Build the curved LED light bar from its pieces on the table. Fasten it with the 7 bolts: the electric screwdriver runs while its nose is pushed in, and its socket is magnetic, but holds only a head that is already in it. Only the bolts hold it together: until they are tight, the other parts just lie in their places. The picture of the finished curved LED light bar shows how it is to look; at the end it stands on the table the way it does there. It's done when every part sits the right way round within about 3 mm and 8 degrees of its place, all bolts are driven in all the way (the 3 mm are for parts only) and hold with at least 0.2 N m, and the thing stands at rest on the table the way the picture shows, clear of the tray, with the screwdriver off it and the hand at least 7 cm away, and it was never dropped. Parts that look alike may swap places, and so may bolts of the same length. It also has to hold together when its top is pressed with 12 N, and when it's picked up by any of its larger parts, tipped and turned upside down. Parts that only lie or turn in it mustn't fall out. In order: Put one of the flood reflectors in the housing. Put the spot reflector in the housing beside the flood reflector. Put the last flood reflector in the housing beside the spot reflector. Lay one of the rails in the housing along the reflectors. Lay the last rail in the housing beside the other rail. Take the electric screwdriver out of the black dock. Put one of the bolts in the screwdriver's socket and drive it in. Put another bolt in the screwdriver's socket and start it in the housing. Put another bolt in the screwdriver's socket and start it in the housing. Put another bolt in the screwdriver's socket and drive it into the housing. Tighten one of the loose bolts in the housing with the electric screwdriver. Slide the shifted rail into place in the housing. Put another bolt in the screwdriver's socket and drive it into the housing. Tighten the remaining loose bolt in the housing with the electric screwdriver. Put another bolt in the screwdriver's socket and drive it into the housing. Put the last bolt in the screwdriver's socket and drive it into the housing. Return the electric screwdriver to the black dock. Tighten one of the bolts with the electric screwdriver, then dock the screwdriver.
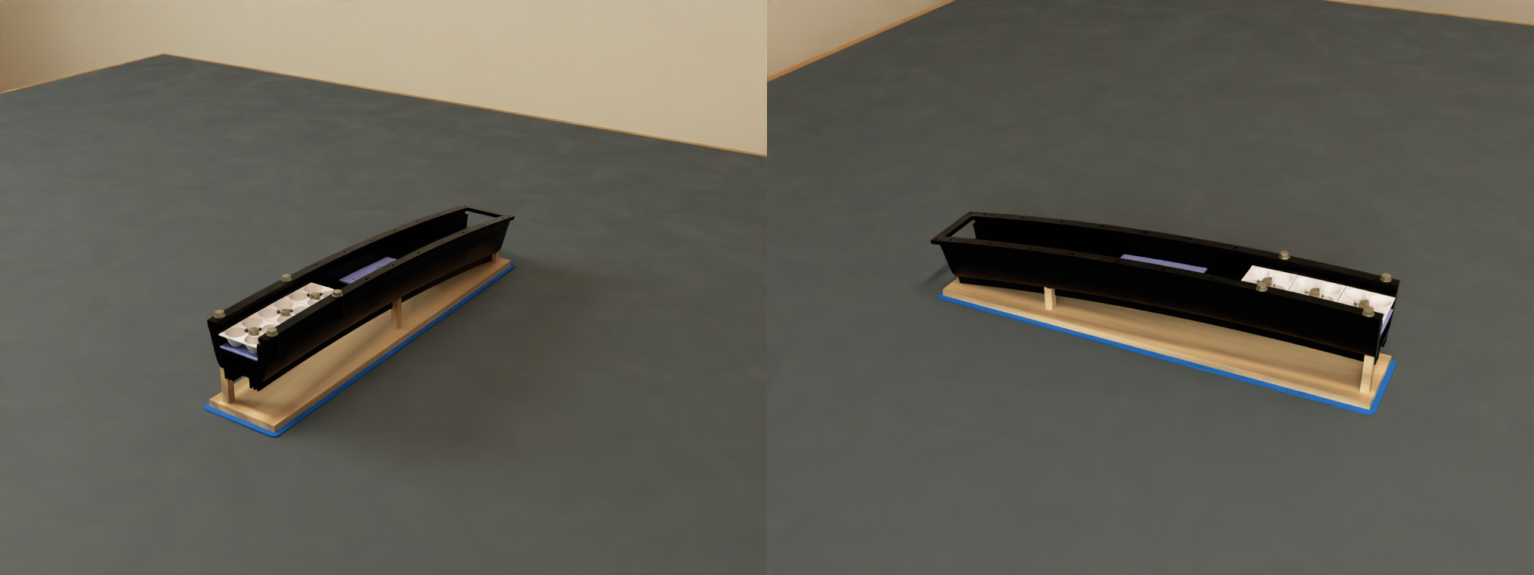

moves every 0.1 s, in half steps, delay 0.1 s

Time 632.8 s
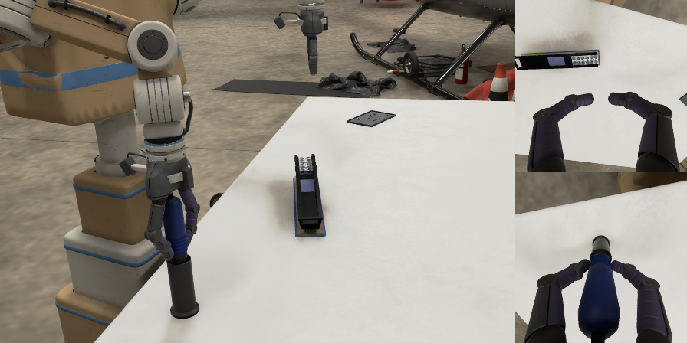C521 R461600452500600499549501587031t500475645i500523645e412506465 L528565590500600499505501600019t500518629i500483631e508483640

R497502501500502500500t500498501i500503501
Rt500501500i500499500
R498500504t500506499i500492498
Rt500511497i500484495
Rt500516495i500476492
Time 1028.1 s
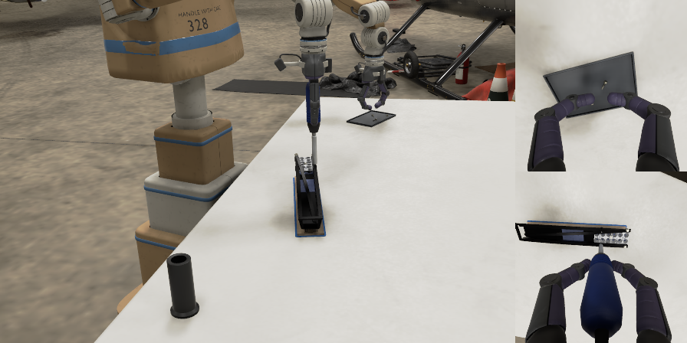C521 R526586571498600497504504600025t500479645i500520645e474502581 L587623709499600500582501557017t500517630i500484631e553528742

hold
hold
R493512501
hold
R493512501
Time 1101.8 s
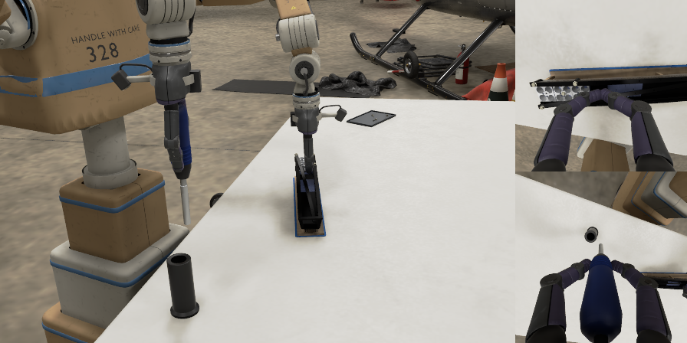C521 R465566459498600502505498600026t500478646i500521646e413481453 L522612559502600505495505400000t500505643i500495642e512513602

L497500501
L497500503
L498502504
L498502504
hold
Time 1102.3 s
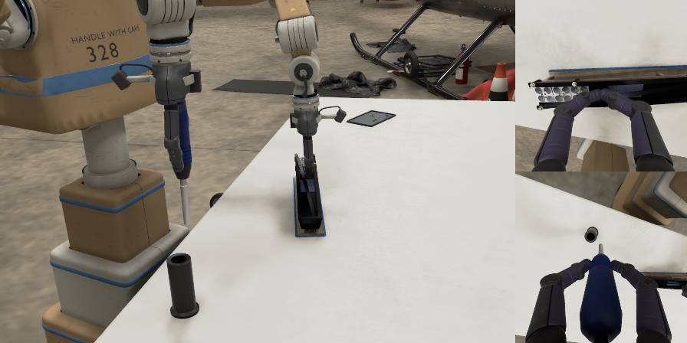C521 R465566459498600502505498600026t500478646i500521646e413481453 L522613559502600505495505400000t500505643i500495642e512513602

L497500501
L497500501
L497502501
hold
hold
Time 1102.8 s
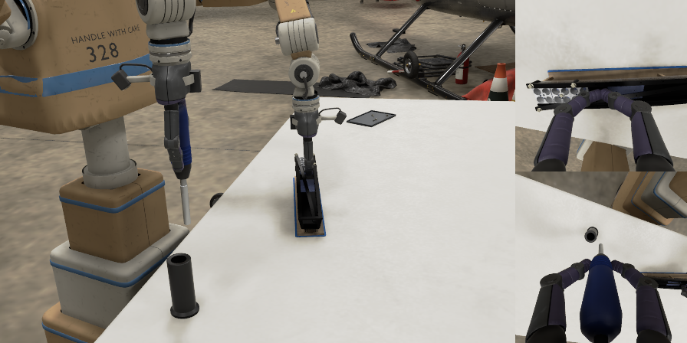C521 R465566459498600502505498600026t500478646i500521646e413481453 L522614559502600505495505400000t500505643i500495642e512514601

L499498502
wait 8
L497496503499500502500
hold
hold
L495498502
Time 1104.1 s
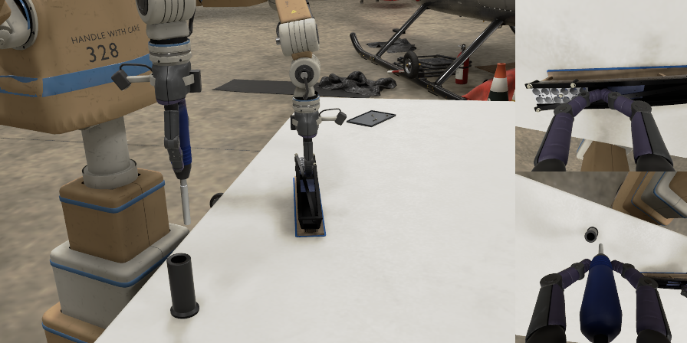C521 R465566459498600502505498600026t500478646i500521646e413481453 L522614559501600505495505400000t500505643i500495642e512514602

hold
L495496502
hold
L497496503
hold
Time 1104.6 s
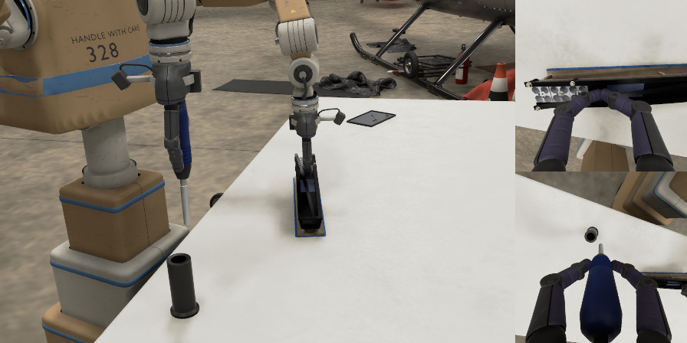C521 R465566459498600502505498600026t500478646i500521646e413481453 L521614559501600505495505400000t500505643i500495642e512514602

L497496503
L496494500
hold
L497496503
L496496505
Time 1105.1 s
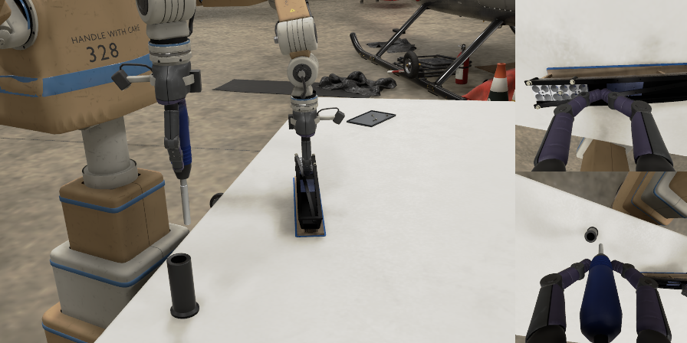C521 R465566459498600502505498600026t500478646i500521646e413481453 L520614559501600505495505400000t500505643i500495642e512514602

L494494504
hold
hold
L497498501
hold
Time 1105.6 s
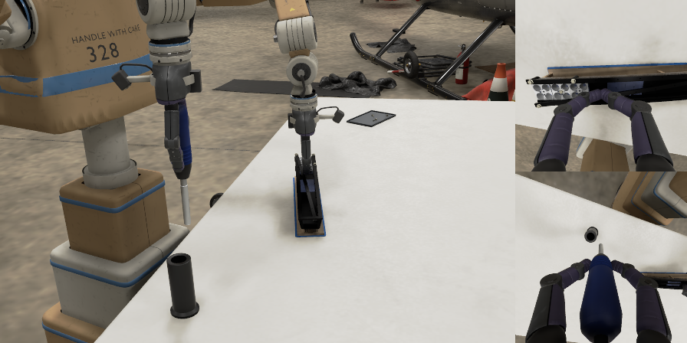C521 R465566459498600502505498600026t500478646i500521646e413481453 L520613559501600505496505400000t500505643i500495642e513513602

Li500530480
L497498503
hold
hold
hold
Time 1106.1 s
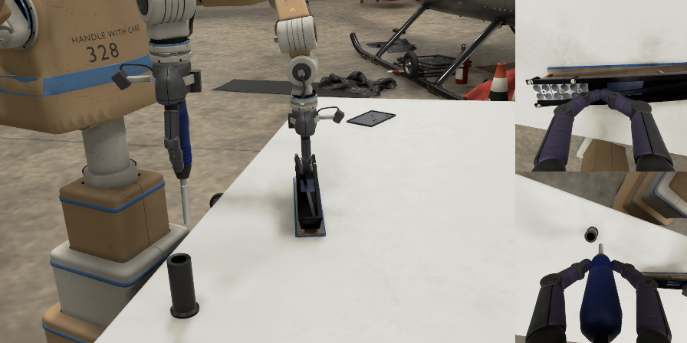C521 R465566459498600502505498600026t500478646i500521646e413481453 L520613559501600505495505400000t500505643i500495643e512513602

hold
hold
hold
hold
hold
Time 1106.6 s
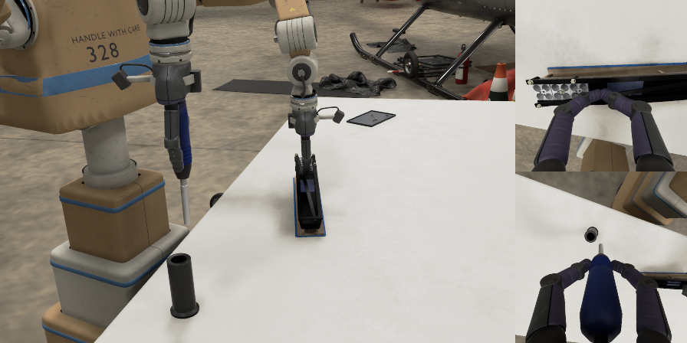C521 R465566459498600502505498600026t500478646i500521646e413481453 L520613559501600505495505400000t500505643i500495643e512513602

hold
hold
hold
hold
hold
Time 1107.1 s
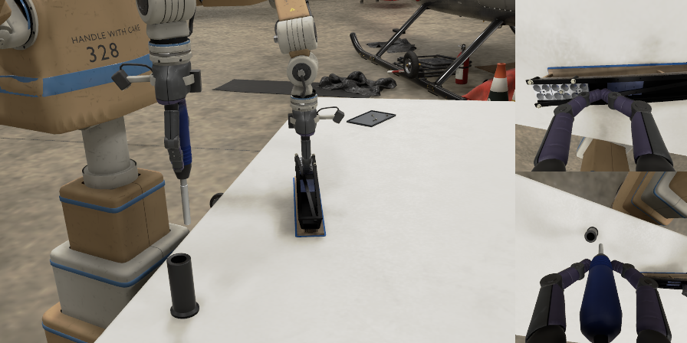C521 R465566459498600502505498600026t500478646i500521646e413481453 L520613559501600505495505400000t500505643i500495643e512513602

hold
hold
hold
hold
hold
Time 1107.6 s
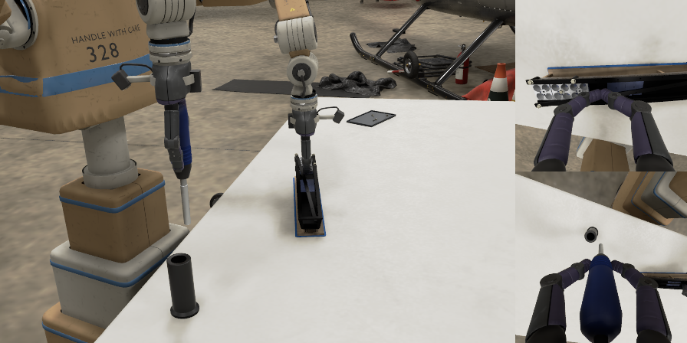C521 R465566459498600502505498600026t500478646i500521646e413481453 L520613559501600505495505400000t500505643i500495643e512513602

hold
hold
hold
hold
hold
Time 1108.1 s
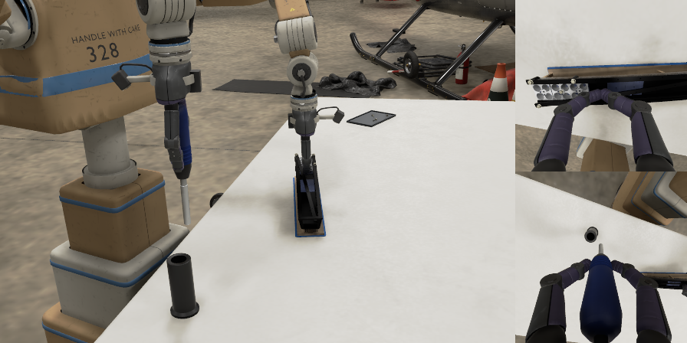C521 R465566459498600502505498600026t500478646i500521646e413481453 L520613559501600505495505400000t500505643i500495643e512513602

hold
hold
hold
hold
hold
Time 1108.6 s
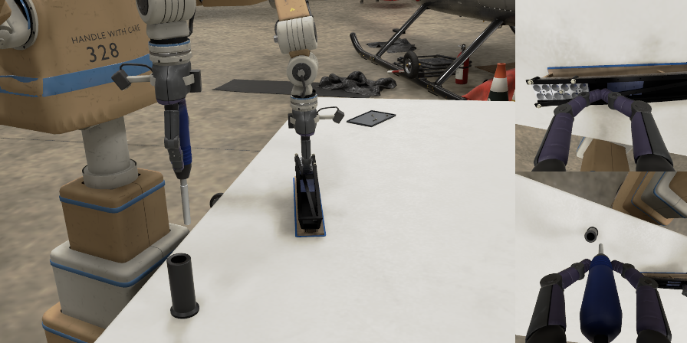C521 R465566459498600502505498600026t500478646i500521646e413481453 L520613559501600505495505400000t500505643i500495643e512513602

hold
hold
hold
hold
hold
